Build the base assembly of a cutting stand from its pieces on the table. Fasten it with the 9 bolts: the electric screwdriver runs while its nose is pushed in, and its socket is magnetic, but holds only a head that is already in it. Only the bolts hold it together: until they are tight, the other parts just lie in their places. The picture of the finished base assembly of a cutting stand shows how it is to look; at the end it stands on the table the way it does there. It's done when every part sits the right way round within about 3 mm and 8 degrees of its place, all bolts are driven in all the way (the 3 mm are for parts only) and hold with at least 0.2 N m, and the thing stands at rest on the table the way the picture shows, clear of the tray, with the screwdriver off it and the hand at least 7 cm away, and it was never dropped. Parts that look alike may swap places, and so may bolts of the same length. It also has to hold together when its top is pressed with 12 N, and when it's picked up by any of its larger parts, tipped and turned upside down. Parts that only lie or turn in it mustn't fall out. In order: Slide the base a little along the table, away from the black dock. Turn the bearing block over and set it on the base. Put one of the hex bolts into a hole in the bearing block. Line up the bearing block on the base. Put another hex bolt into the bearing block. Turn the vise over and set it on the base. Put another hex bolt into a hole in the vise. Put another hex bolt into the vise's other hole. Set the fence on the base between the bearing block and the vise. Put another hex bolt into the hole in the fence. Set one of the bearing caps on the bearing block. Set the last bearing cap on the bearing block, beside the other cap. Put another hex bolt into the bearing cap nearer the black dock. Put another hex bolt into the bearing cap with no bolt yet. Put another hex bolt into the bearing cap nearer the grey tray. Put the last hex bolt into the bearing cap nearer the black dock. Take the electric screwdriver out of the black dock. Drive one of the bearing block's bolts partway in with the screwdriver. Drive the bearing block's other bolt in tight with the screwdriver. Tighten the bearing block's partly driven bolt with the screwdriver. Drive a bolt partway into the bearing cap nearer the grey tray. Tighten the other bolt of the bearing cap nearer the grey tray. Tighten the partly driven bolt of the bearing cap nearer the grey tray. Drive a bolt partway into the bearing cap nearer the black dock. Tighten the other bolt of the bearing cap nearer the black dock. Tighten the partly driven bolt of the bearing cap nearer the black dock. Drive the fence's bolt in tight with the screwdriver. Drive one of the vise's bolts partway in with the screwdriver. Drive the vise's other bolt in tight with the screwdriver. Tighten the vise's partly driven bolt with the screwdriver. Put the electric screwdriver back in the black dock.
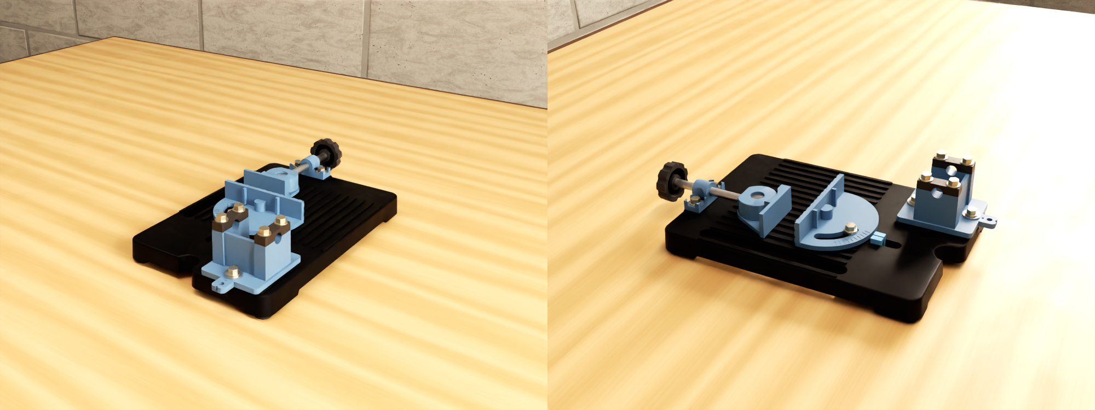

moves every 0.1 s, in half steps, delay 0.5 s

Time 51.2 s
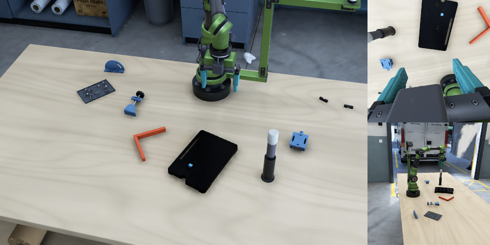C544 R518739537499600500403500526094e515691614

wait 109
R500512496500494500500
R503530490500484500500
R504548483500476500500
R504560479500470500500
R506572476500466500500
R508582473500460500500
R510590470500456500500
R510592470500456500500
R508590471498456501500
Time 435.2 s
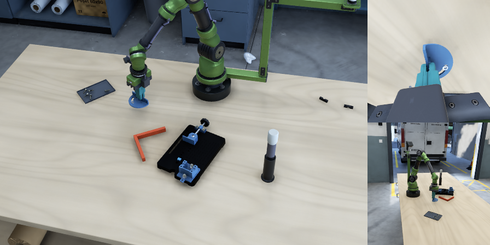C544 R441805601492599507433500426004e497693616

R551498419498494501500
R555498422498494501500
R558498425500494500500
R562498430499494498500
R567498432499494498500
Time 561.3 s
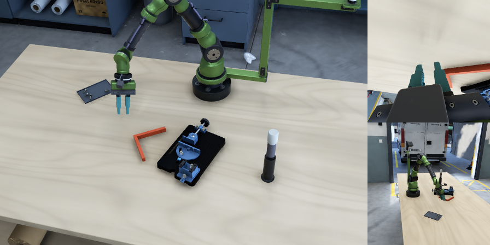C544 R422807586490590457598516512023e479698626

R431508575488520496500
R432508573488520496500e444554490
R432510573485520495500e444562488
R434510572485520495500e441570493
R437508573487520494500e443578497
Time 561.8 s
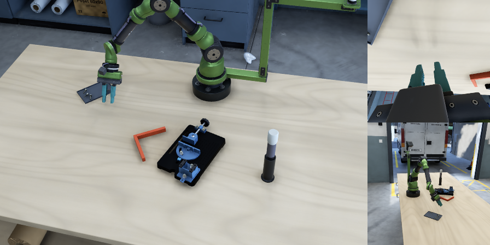C544 R403809607483585449599513489023e468705626

R441508567488518496500e447586496
R448508558488516496500e454588497
R463506541490512497500e467574498
R481502518
R495500504
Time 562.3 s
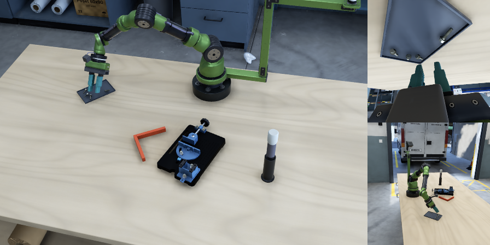C544 R383812629477578442595504468023e450726625

hold
hold
hold
hold
hold
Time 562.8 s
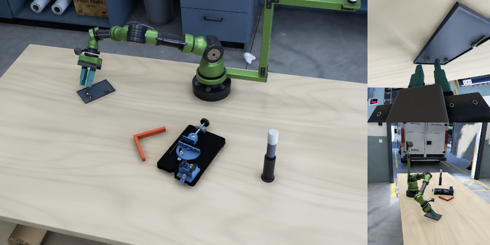C544 R375813638474575439592500460023e443740625

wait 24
R500502500500500500493
R496510495e496514491
R494518490
R494518490e495522487
R494512491
R497512493e497518488
R498510494
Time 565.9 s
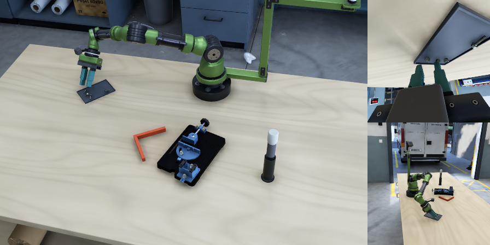C544 R374814638473575439592500460016e442741624

R499506496
hold
hold
R500502500500500500484
hold
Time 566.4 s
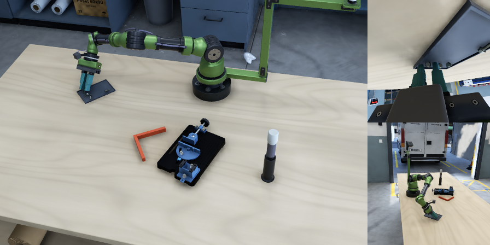C544 R373817636473575439592500460016e441745622

hold
hold
hold
hold
hold
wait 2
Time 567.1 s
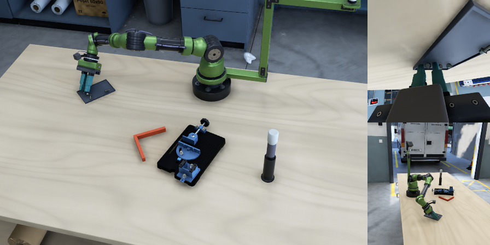C544 R373818635473575439592500460013e441746621

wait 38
R500500500e500506494
R501490497
R502474495501498502500e504500483
R512466487505490507500
R527472472507480512500
R541480458511468517500
R556488445513458523500
R561492437515452526500
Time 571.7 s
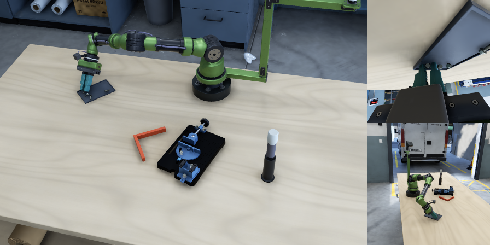C544 R373816635473575439592500460011e441746619

R564494435516448528500
R566494434514446529500
R566492433511448528500
R566492433511448528500
R566494433511446528500
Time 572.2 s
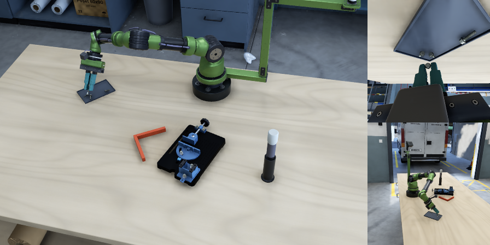C544 R384810624477577440597519487011e449734608

R564494433509446529500
R564492433509448527500e554464474
R566492433509448527500
R566492433507446527500
R566492433505446528500
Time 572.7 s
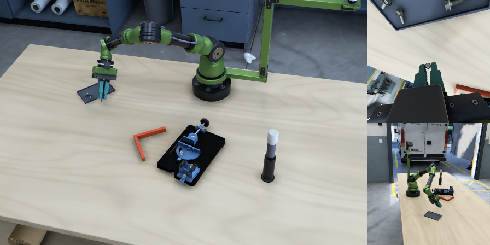C544 R402808606485579440582543537011e463721598

R566492434504448526500
R566492433502448527500
R565492431502446527500e552476496
R566492433500446528500
R564492435500446526500
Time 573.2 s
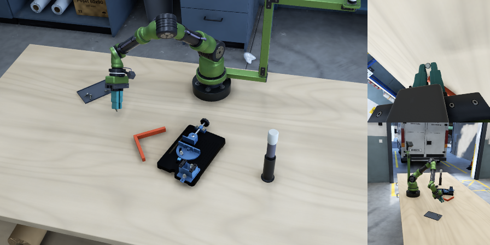C544 R418807589493580441545555570011e476713594

R564492435500448526500
R566490433498448527500
R567490432496446527500
R564490433495446526500
R564490433493446526500e530494501
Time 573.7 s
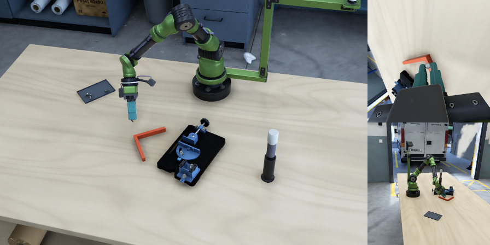C544 R438804569502581442483558580011e493703594

R564490433493446526500
R564492433492448527500
R564492433491448525500
R564490433491448525500
R564490433489448526500
